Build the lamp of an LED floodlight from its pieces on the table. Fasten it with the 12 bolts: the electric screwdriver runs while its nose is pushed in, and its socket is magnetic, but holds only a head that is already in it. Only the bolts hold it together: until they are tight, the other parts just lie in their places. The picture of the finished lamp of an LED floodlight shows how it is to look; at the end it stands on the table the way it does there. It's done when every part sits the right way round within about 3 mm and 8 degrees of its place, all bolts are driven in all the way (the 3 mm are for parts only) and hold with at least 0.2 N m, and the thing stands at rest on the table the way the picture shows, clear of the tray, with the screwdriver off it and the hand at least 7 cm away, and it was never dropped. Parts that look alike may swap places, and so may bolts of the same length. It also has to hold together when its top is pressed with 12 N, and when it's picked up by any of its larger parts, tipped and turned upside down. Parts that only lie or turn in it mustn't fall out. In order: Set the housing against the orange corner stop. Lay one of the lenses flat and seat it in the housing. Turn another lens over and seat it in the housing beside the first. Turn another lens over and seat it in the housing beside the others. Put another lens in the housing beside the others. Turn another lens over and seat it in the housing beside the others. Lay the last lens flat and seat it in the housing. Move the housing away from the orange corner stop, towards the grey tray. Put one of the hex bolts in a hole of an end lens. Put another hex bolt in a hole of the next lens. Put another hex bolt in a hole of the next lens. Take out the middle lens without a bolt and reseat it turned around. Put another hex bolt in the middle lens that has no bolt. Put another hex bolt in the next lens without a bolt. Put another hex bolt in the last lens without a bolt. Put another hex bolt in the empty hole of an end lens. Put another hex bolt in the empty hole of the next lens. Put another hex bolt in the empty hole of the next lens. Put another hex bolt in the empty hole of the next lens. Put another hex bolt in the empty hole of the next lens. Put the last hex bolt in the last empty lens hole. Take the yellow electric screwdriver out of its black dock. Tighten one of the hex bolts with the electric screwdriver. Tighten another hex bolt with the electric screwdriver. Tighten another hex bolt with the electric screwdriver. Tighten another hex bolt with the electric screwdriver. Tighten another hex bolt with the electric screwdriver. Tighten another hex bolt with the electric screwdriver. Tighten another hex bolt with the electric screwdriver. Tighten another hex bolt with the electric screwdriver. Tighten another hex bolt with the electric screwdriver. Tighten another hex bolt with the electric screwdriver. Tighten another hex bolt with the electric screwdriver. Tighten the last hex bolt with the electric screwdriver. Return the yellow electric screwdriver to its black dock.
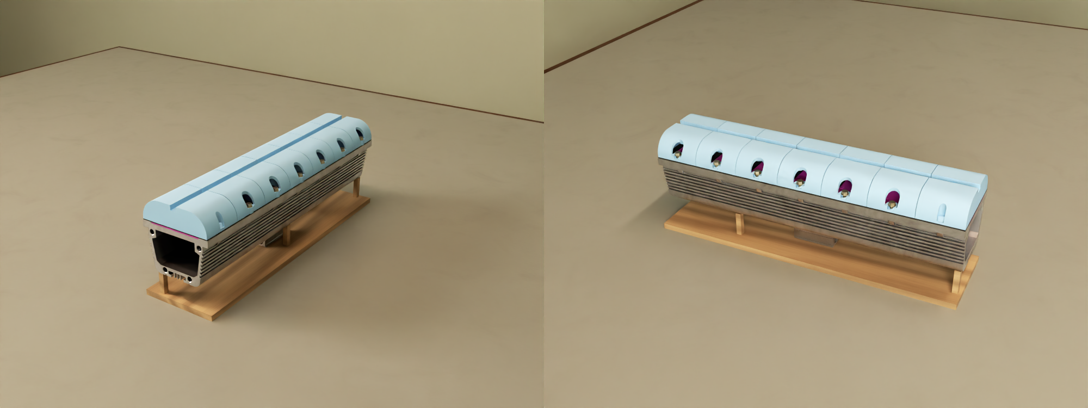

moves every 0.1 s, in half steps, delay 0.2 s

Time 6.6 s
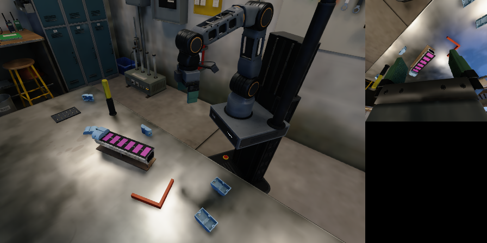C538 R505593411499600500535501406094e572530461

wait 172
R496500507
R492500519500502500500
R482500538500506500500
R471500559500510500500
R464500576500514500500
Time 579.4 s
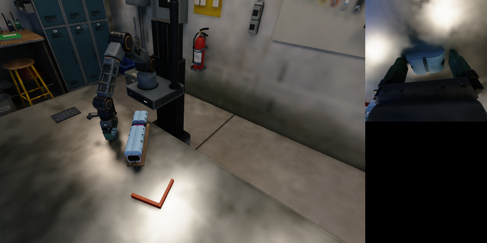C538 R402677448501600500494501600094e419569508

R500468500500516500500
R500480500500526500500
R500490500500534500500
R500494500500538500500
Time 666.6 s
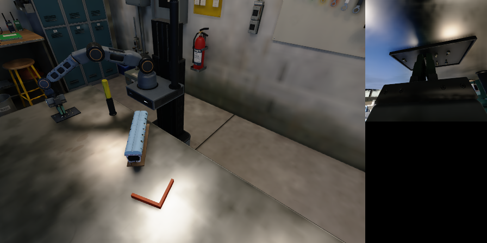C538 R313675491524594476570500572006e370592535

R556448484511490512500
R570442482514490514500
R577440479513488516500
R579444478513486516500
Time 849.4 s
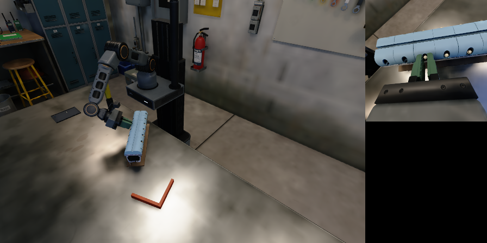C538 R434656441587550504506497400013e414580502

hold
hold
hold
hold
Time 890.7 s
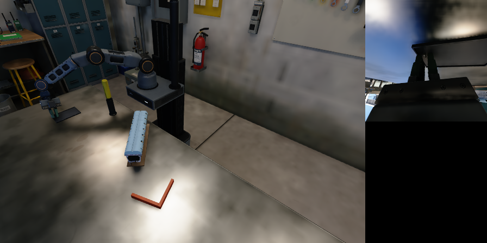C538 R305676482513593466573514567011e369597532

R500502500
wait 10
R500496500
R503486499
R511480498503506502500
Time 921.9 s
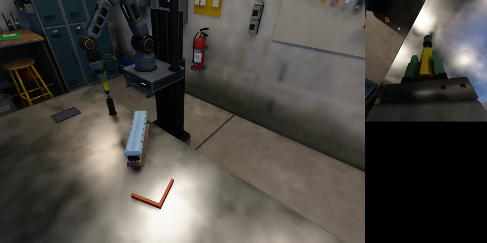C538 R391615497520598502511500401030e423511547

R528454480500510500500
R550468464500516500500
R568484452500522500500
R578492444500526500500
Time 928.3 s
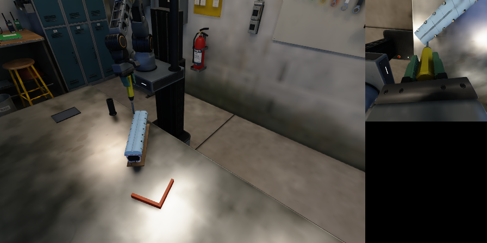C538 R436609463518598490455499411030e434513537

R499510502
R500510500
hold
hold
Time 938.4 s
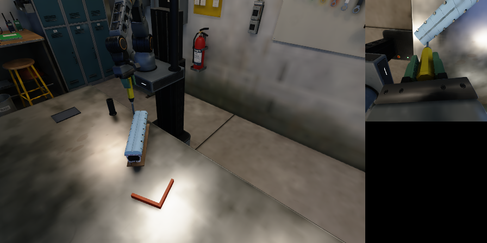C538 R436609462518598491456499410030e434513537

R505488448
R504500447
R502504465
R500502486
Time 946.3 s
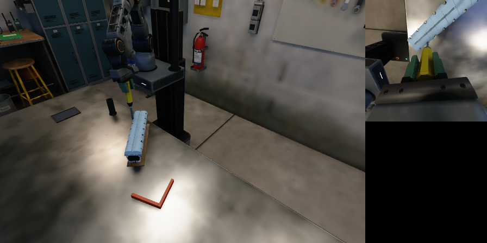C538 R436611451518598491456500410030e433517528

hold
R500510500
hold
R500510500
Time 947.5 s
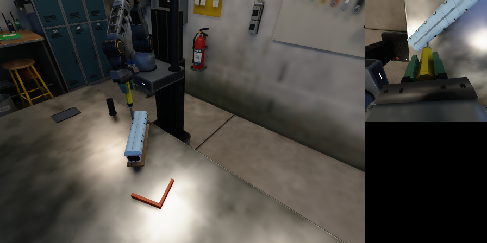C538 R436611451518598491455500410030e433518527

R500512500
hold
hold
R500512500
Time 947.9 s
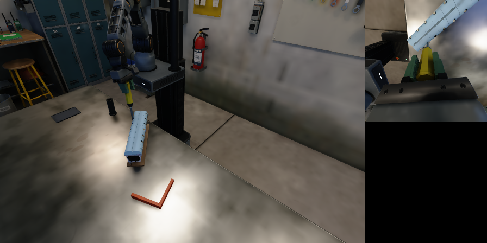C538 R436612451518598491455500410030e433518527

hold
R500512500
hold
R500512500
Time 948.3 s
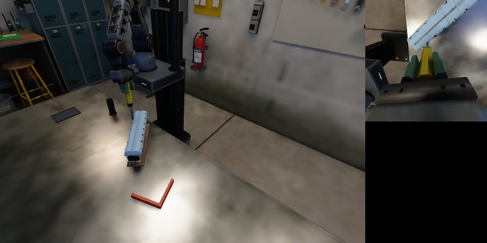C538 R436612451518598491455500410030e433518527

hold
R500512500
hold
R500512500
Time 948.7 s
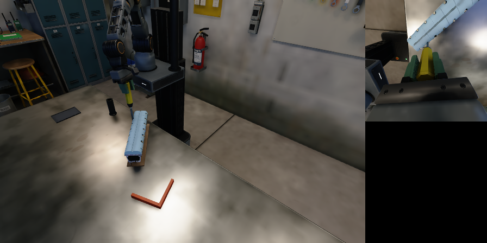C538 R436612451518598491455500410030e433518527

hold
R500512500
hold
hold
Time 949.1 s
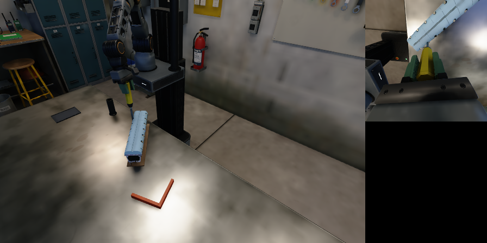C538 R436612451518598491456500410030e433518527

hold
hold
hold
hold
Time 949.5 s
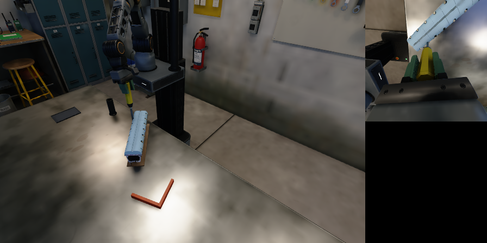C538 R436612451518598491456500410030e433518527

hold
hold
hold
hold
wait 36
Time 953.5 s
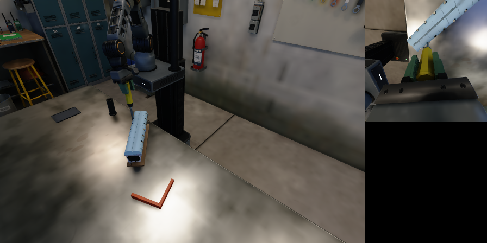C538 R436612451518598491455500410030e433518527

hold
hold
hold
hold
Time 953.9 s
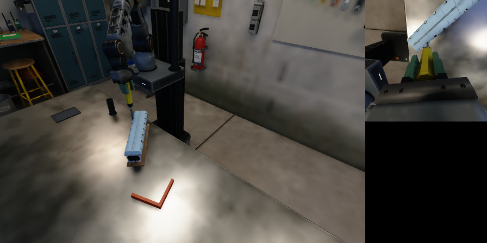C538 R436612451518598491455500410030e433518527

hold
hold
hold
hold
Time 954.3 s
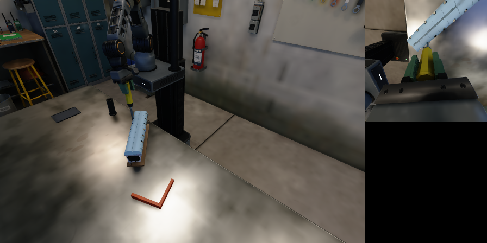C538 R436612451518598491455500410030e433518527

hold
hold
hold
hold
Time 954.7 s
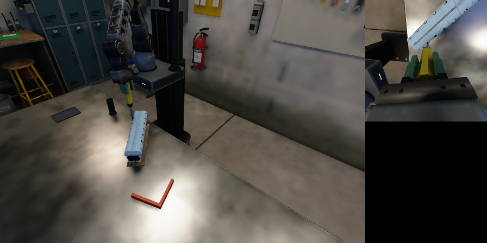C538 R436612451518598491455500410030e433518527

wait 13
R500506500
R500494500
R498480499
R499468497
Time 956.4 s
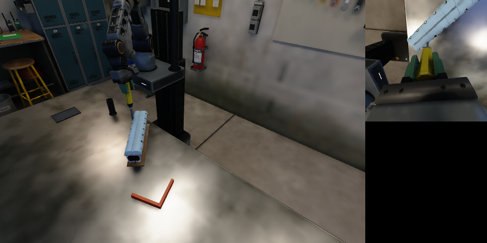C538 R436611451518598491455500410030e433518527

R500466478
R502482453
R502500446
R500504460
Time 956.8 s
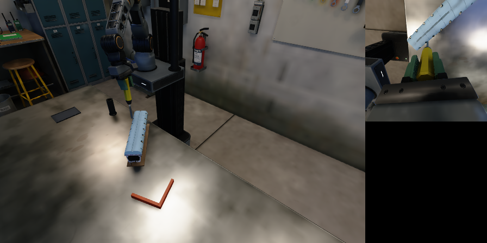C538 R436606446518598491456500410030e433518526

R499502480
hold
hold
hold
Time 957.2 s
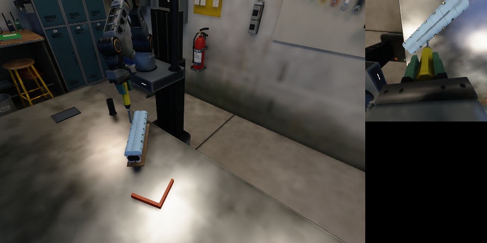C538 R436607440518598491455500410030e433521521

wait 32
R502500501
R504506501
R504508501
R502508501
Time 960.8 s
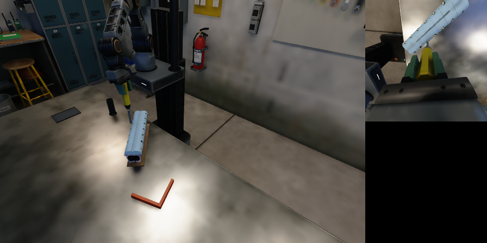C538 R437608440518598490455499410030e433521521

R501508503
R502506501
R500506500
R500510500
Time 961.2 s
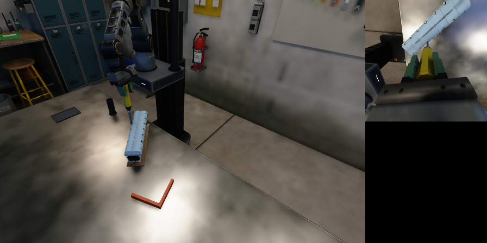C538 R437609440518598490455499410030e433522520

hold
hold
hold
hold
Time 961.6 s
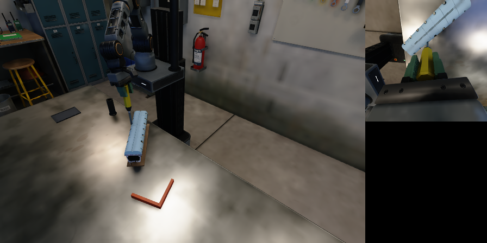C538 R437610440518598491455499410030e433522520

hold
hold
hold
hold
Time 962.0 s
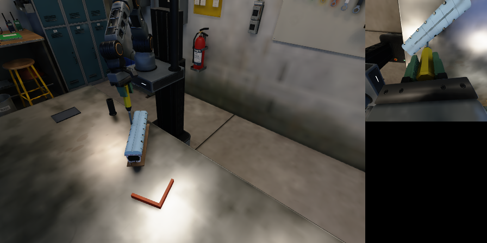C538 R437610440518598491455499410030e433522520

hold
hold
hold
hold
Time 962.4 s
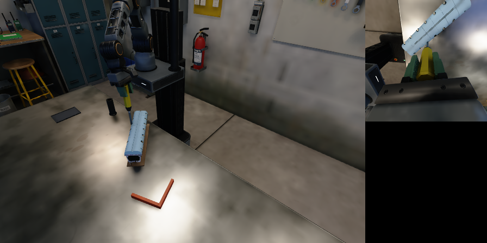C538 R437610440518598491455499410030e433522520

hold
hold
hold
hold
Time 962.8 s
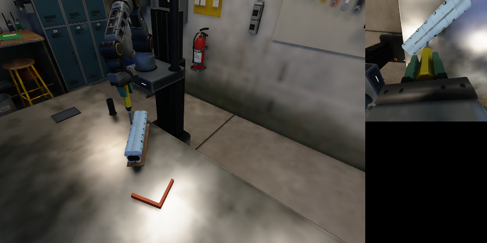C538 R437610440518598490455499410030e433522520

hold
hold
hold
hold
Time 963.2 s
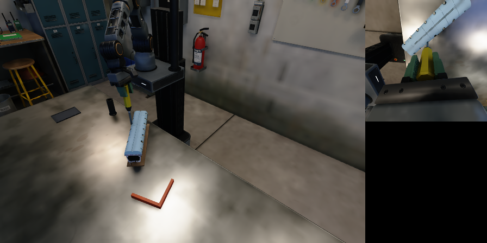C538 R437610440518598491455499410030e433522520

hold
hold
hold
hold
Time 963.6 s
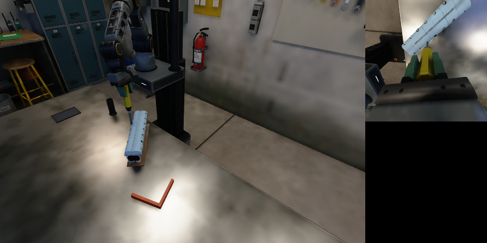C538 R437610440518598491455499410030e433522520

hold
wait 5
R500506500
R500508500
R500510500
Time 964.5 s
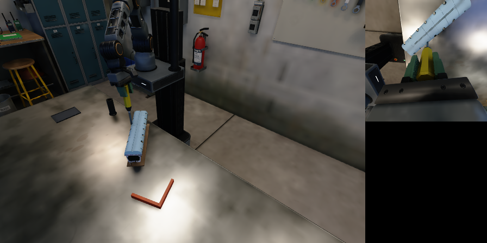C538 R437610440518598490455499410030e433522520

hold
R502510501
hold
R500510500
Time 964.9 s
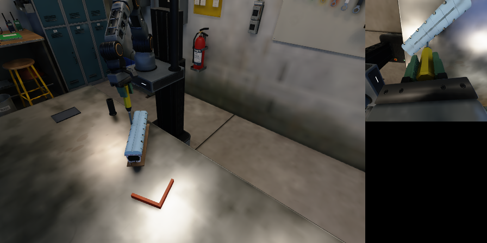C538 R437611440518598491455499410030e433522520

R500510500
R500510500
R502512501
hold
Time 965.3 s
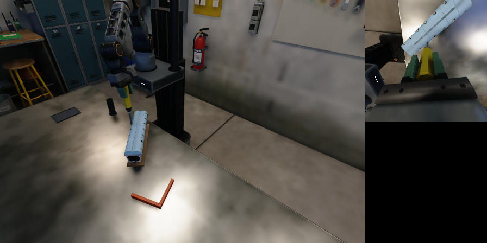C538 R437611440518598491455499410030e433522520

hold
hold
R500512500
hold
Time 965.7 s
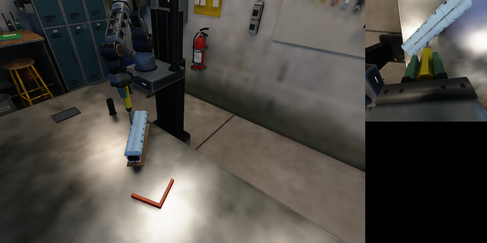C538 R437611440517598490455499410030e433522520

hold
hold
hold
R500512500
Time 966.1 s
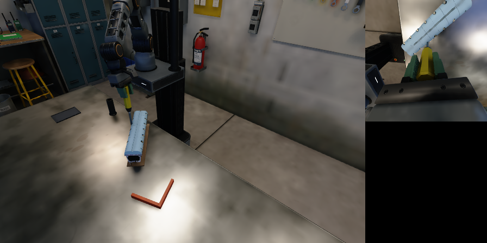C538 R437611440518598491455499410030e433522519

hold
hold
R502512501
hold
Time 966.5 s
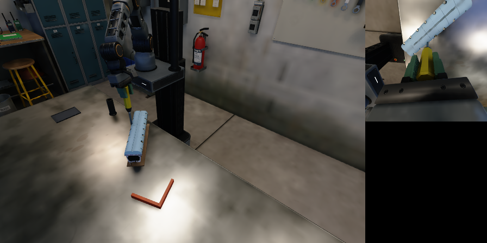C538 R437611440518598491456499410030e433523519

hold
R500512500
hold
R500512500
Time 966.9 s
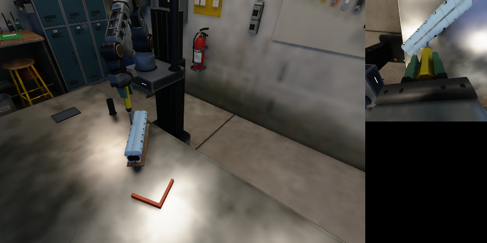C538 R437612440517598490455499410030e433523519

hold
hold
R502514501
hold
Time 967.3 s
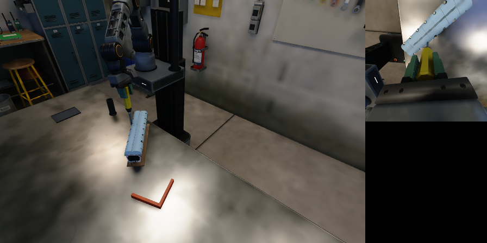C538 R437612440518598491456499410030e433523519

R500512500
R500512500
hold
hold
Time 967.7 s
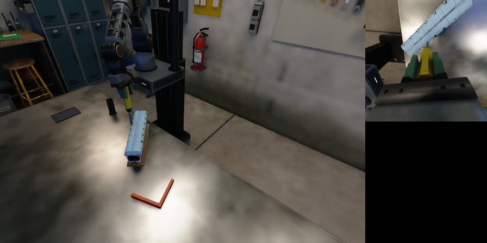C538 R437612440518598491456499410030e433523519

hold
hold
hold
hold
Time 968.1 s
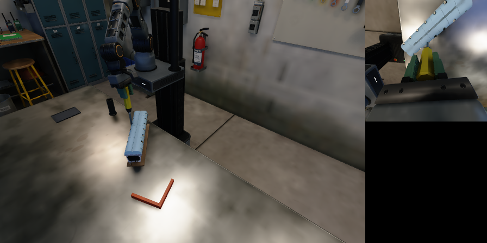C538 R437612440518598490456499410030e433523519

hold
hold
hold
hold
